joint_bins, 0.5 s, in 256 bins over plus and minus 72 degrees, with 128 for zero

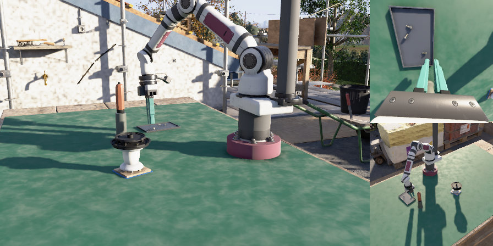R joints 58 48 88 -11 59 -82, 241 -354 42, -1 14 -99, -8 99 14, 11. Camera 615 1044 391, -33 -91 -24, -94 34 -1

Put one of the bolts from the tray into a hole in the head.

129 132 126 129 126 129 36
